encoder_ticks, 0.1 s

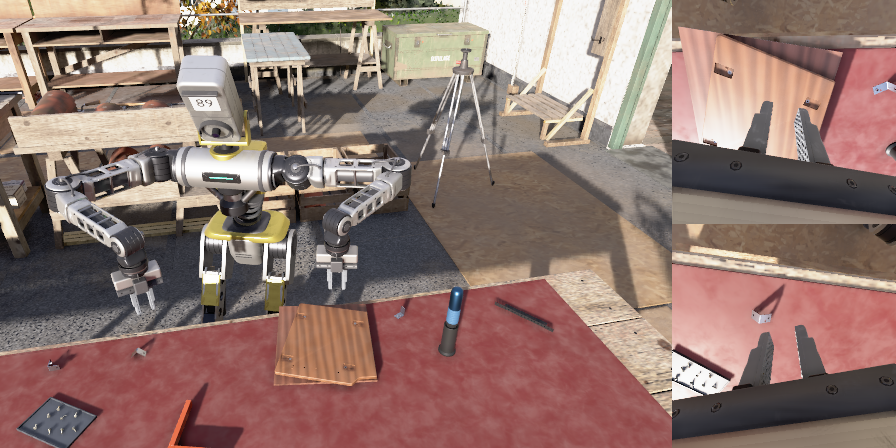R joints 96 33 -99 97 -86 83 -156, 457 -121 142, 0 0 -100, -63 78 0, 26. L joints 44 95 -48 128 -90 85 -140, 297 373 140, -1 0 -100, -8 100 0, 26. Torso joints 366. Base. Camera 1341 496 1005, -84 -10 -53, -12 99 0
3140,2421,916,3149,1072,2995,274,26,2549,3123,1501,3508,1025,3015,453,26,366,0,0,2048

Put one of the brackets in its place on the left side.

3140,2421,916,3149,1072,2995,274,26,2537,3157,1488,3493,1035,2980,606,26,366,0,0,2048
